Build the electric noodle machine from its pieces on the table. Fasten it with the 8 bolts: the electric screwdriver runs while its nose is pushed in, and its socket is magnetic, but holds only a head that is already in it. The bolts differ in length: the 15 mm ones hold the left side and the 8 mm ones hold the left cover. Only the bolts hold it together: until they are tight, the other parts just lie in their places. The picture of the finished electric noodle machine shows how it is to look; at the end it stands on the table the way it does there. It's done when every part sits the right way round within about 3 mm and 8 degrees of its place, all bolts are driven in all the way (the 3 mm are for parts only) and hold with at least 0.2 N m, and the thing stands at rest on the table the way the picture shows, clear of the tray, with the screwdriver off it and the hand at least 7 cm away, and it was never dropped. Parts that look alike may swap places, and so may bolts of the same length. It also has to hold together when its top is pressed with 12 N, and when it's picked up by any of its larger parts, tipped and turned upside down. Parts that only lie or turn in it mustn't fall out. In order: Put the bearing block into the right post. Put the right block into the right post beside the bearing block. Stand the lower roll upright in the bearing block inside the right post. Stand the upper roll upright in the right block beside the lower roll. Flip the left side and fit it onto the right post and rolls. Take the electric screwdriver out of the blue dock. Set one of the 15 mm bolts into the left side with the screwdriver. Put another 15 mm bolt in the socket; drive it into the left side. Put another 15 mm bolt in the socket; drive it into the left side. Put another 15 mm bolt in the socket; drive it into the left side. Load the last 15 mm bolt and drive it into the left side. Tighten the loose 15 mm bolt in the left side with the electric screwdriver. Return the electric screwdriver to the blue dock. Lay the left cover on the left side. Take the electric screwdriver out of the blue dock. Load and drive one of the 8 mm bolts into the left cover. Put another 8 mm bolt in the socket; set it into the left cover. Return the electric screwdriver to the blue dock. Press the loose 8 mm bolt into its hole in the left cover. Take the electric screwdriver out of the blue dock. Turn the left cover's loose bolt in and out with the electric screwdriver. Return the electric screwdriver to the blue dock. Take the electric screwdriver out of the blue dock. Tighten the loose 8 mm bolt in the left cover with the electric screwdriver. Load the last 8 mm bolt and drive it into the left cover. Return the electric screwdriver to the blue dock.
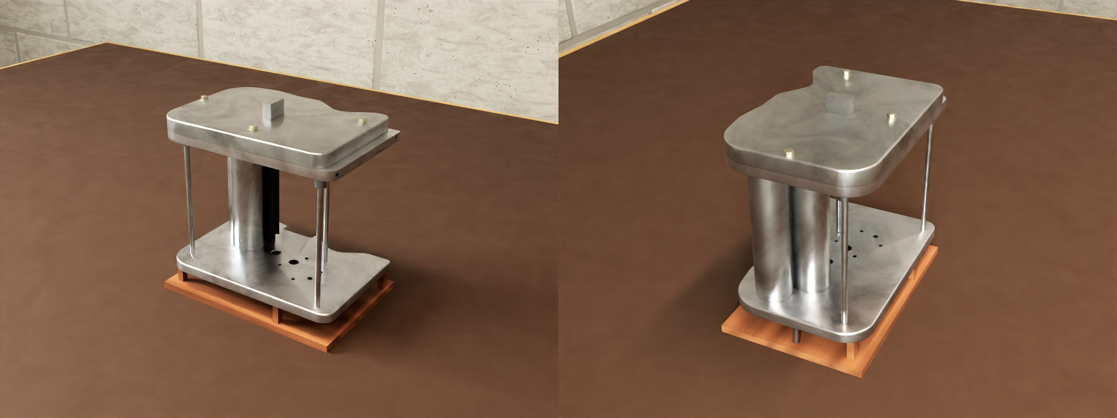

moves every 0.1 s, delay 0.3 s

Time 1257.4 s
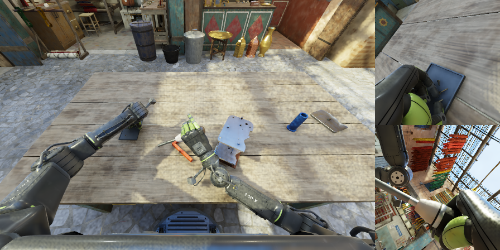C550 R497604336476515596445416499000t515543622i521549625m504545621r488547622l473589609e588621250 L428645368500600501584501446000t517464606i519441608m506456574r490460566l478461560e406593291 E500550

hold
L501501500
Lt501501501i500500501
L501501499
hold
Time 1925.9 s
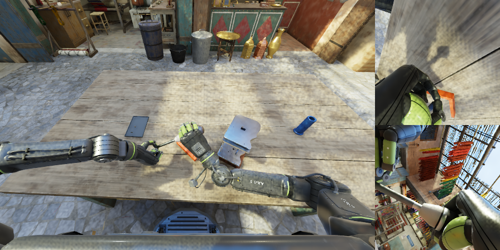C550 R493607331470520593443418499000t515540622i521548624m504547621r488547622l472547607e597607269 L467625322541540582467423554000t518461606i519448608m507455563r490457556l478458551e374564272 E500550

hold
hold
hold
hold
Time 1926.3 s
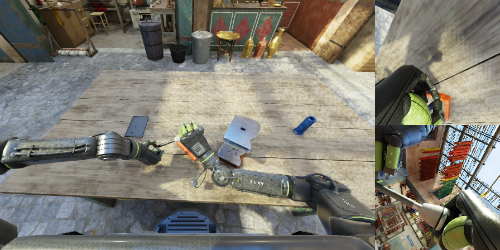C550 R493607331470520593443418499000t515540622i521548624m504547621r488547622l472547607e597607269 L467626322534544583467423555000t518461606i519448608m507455563r490457556l478458551e376564275 E500550

hold
hold
Rl498498500
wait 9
Rl499497499
hold
hold
L501499499498497503500
L502498499496493506500
L502498499495491507500
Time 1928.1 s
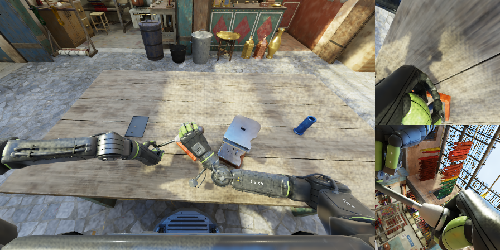C550 R493607331470520593443418499000t515540622i521548624m504547621r488547622l472547608e597607269 L467626322534544583467423555000t518461606i519448608m507455563r490457556l478458551e376564275 E500550

L502498498495491506500
L501499498497494504500
L501499498499498502500
L500499499
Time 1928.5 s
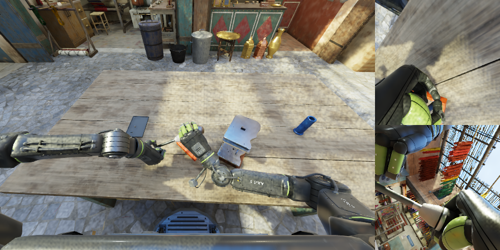C550 R493607331470520593443418499000t515540622i521548624m504547621r488547622l472547608e597607269 L467626322523551583468424556000t517461606i519448608m507455563r490457556l478458551e379564280 E500550

hold
hold
hold
hold
hold
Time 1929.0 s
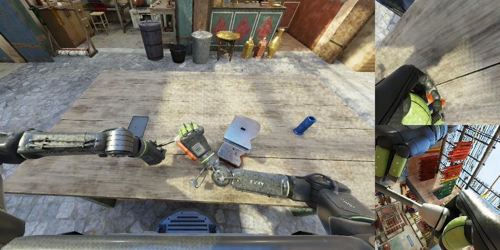C550 R493607331470520593443418499000t515540622i521548624m504547621r488547622l472547608e597607269 L467626322519554582468424557000t517461606i519448608m507455563r490457556l478458551e381564283 E500550

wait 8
Lt500496498
hold
hold
hold
hold
L501499499497502500500
L501498500493504500500
L500498500491505500500
L500498500491506500500
L501498500491506500500
L501498500491505500500i501504498
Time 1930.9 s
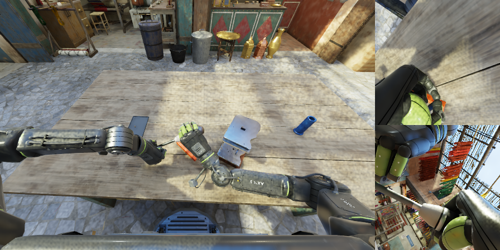C550 R493607331470520593443418499000t515540622i521548624m504547621r488547622l472547608e597607269 L467626322521558579469427561000t517461606i519448608m507455563r490457556l478458551e381563283 E500550

L500498500491505500500
L500498500492505500500
L500499499494504500500
L500499499
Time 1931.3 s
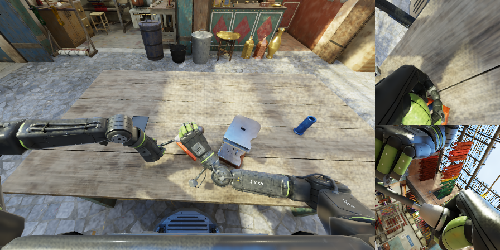C550 R493607331470520593443418499000t515540622i521548624m504547621r488547622l472547608e597607269 L467626322527568569475436573000t518461606i519448607m507455563r490457556l478458551e382560284 E500550

hold
hold
hold
hold
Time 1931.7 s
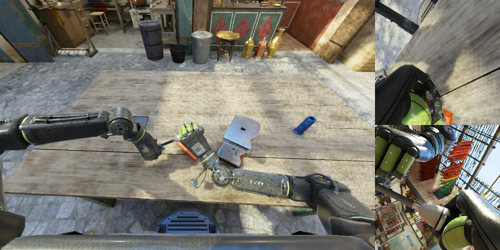C550 R493607331470520593443418499000t515540622i521548624m504547621r488547622l472547608e597607269 L467626321530573561479443579000t518461606i520448608m507455563r490457556l478458551e383559285 E500550

hold
hold
hold
hold
Lt501495498
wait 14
Rl498498500
hold
hold
hold
Rt504523491
hold
hold
Rt505524490 Lt501495497
hold
hold
hold
hold
Rl499498499
